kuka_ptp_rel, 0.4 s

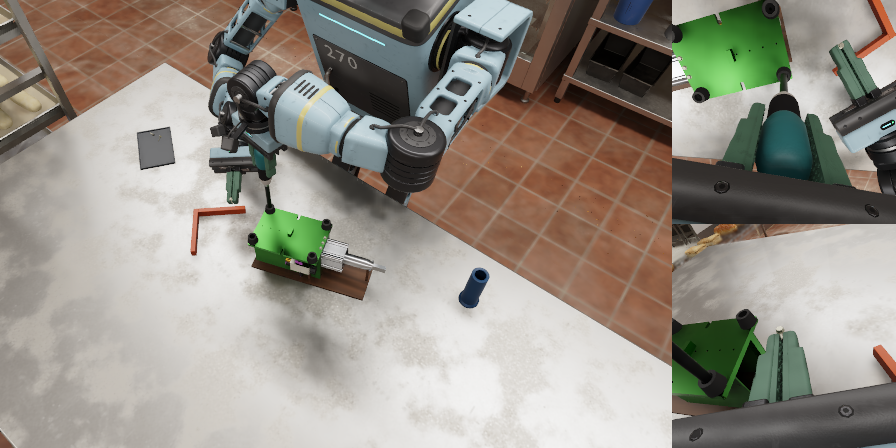R joints 31 38 -44 122 9 -33 35, 469 -79 145, 74 59 -31, 59 -80 -11, 2. L joints 112 13 -88 99 93 -92 79, 425 -6 271, 0 -1 -100, -12 -99 1, 34. Torso joints 465. Base. Camera 914 551 1074, -47 -35 -81, -62 79 2

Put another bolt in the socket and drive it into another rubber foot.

R: PTP_REL {A1 5.89, A2 0.61, A3 -5.91, A4 -1.79, A5 1.96, A6 4.51, A7 -6.02}
R: GRIP(0.0)
L: PTP_REL {A1 -0.06, A2 -0.07, A3 -0.05, A4 0.12, A5 -0.08, A6 0.06, A7 0.18}
L: GRIP(0.6)
